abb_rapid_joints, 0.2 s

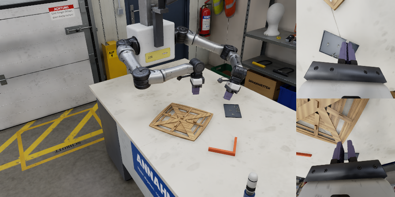R joints 80 15 -82 94 -100 96 15, 501 11 154, 0 0 -100, -89 45 0, 13. L joints 65 41 -70 85 91 -78 -80, 581 203 84, -4 -40 -92, -88 44 -16, 2. Torso joints 264. Base. Camera 1524 -851 896, -77 40 -51, 49 87 -6
T_ROB_R: MoveAbsJ [79.6,14.9,-82.2,94.2,-99.6,96.0,15.0], vmax, fine, tool0;
T_ROB_R: g_MoveTo 13.1;
T_ROB_L: MoveAbsJ [65.3,41.2,-70.2,84.5,91.3,-77.6,-80.2], vmax, fine, tool0;
T_ROB_L: g_MoveTo 1.7;
Set_torso [263.8];
Set_base [0.0,0.0,0.0];

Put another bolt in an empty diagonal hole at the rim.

T_ROB_R: MoveAbsJ [79.9,10.8,-82.5,88.8,-100.3,95.3,13.7], vmax, fine, tool0;
T_ROB_L: MoveAbsJ [61.7,40.0,-65.2,78.7,106.9,-77.4,-83.0], vmax, fine, tool0;
T_ROB_L: g_MoveTo 0.0;
